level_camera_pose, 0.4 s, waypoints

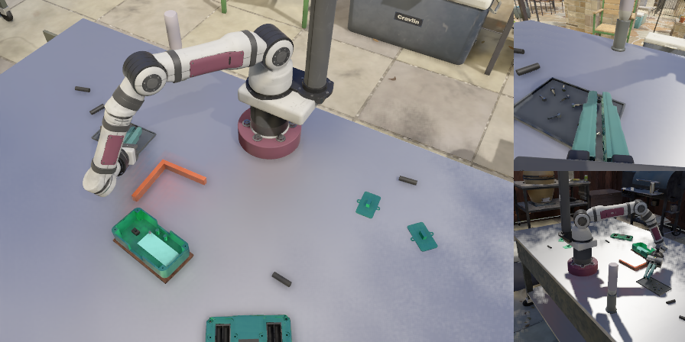R -334 901 886, 11 31 94, 99 0 -11, 6. Camera 936, -1 77 64, 100 1 0
R417725471511531594599500489006

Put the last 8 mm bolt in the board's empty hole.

R422715456510551586599491493004
